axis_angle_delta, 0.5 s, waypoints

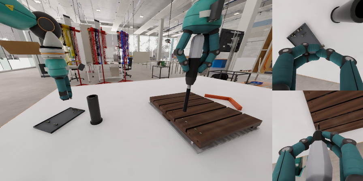R 456 -190 223, 1 0 -100, 0 -100 0, 19, tips 0 -18 144, 12 18 146, -12 18 146. L 532 234 99, 1 0 -100, -86 -51 0, 0, tips 0 5 129, 12 -3 130, -12 -2 129. Base. Head -4 20. Camera 196 -7 249, 94 -7 -34, -8 -100 0

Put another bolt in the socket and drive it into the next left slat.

right position: -0.3 0.3 0.2; rotation: 0.97 -0.11 0.20 2.6; gripper: 0.4; thumb: 0.0 2.7 -1.4; index: 0.0 -2.3 -1.0; middle: 0.0 -2.2 -1.0
left position: -3.9 -5.9 7.4; rotation: -0.87 0.08 0.49 7.9; thumb: 0.0 -0.6 -0.4; index: 0.0 0.6 -0.4; middle: 0.0 0.4 -0.2
base: -0.1 0.1 0.0
head: 0.1 0.0
